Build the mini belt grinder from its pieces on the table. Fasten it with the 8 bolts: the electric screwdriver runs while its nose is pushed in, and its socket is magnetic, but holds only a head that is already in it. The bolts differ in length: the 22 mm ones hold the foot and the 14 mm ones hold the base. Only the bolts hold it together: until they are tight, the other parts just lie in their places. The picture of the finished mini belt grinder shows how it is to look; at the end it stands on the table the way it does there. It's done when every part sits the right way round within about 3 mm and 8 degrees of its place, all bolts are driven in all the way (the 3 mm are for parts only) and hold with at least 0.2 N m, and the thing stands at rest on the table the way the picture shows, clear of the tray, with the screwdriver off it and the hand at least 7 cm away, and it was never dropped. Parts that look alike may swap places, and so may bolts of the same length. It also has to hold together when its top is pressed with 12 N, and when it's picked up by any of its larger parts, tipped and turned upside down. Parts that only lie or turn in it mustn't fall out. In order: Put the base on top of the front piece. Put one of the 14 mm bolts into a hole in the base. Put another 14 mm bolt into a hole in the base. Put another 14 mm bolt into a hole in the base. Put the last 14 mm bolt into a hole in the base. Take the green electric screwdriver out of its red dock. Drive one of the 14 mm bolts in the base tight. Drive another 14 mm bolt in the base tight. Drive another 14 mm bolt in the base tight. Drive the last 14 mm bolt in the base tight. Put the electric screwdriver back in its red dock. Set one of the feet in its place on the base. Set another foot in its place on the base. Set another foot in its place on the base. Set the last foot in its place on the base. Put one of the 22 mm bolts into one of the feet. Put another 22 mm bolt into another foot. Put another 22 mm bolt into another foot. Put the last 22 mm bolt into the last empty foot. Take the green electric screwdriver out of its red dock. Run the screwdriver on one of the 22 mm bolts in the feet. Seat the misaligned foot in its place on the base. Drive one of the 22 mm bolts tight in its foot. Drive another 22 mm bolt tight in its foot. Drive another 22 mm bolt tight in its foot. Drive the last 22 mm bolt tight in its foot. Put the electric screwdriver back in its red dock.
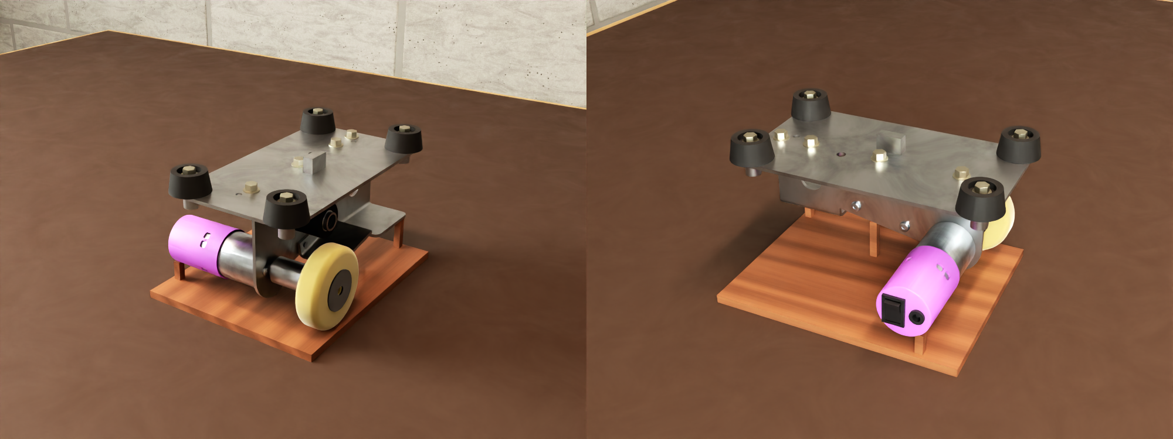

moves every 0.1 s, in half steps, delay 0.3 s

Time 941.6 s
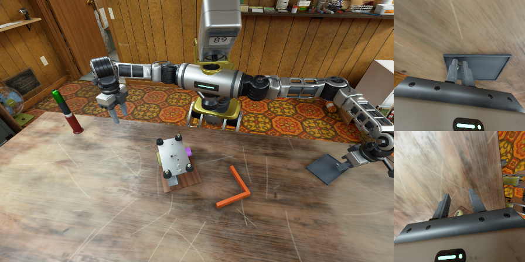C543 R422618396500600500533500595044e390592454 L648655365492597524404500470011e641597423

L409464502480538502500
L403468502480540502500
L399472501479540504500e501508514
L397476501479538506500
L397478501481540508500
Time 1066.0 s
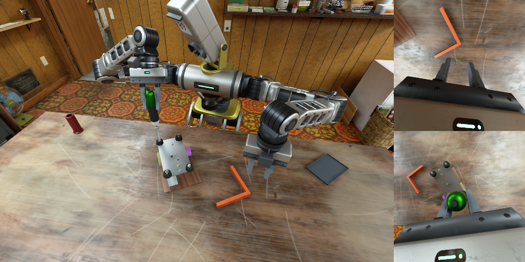C543 R463591376501590456400500498031e406581426 L548619332500600500595500468039e605585371

R500510500
hold
hold
hold
hold
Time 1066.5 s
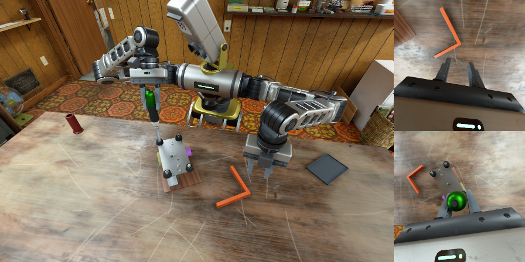C543 R463592376501590456400500498031e406582425 L548619332500600500595500468039e605585371

hold
hold
hold
hold
hold
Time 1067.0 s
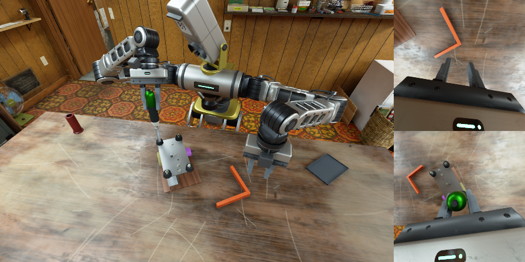C543 R463592376501590456400500498031e406582425 L548619332500600500595500468039e605585371

R499508502e504512491
hold
R500506500
R500502500e499492504
R499494502e500480510
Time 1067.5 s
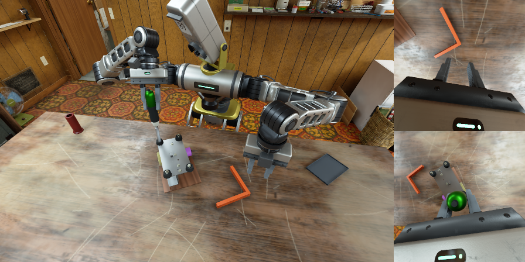C543 R463592376501590456400500498031e406583425 L548619332500600500595500468039e605585371

R498482503e501470516
R498472503e504462518
R499464502e507458518
R501470498e507464515
R501480498
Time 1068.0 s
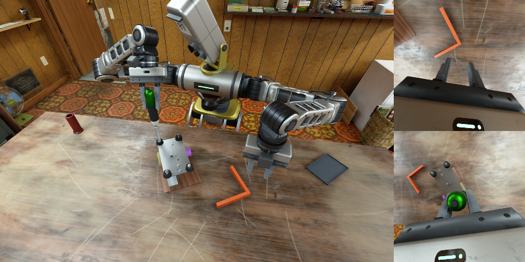C543 R463591376502590456400501497031e406580426 L548619332500600500595500468039e604586371

R500488503e501486508
hold
R500498500
hold
hold
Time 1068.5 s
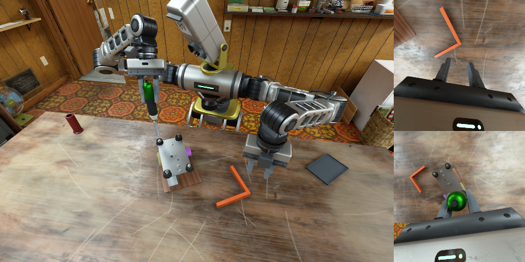C543 R462584376501590457400500498031e408572429 L548619332500600500595500468039e604585371

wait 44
R508498503500498500500
R516498505500492500500e504488505
R535498510500482500500e507480508
R553498516500474500500
R567498520500468500500
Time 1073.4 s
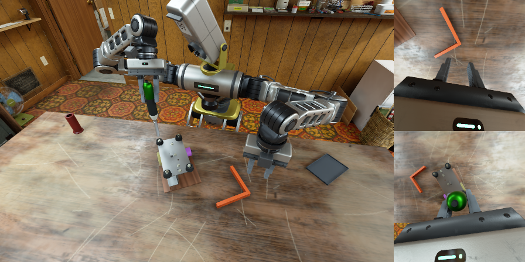C543 R463584376501590457400500497031e408572429 L548619332500600500595500468039e605585371

R573498519500464500500
R558498515498470499500
R537500510498480499500
R518500506500490500500e506496499
hold
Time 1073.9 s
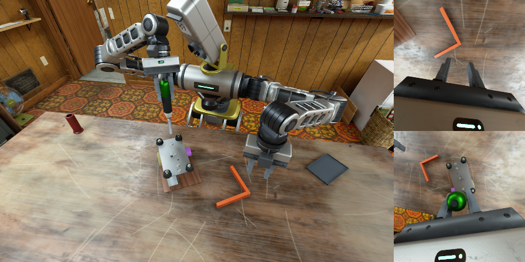C543 R475584380510590458403500476031e412569427 L548619332500600500595500468039e604585371

hold
hold
hold
hold
hold
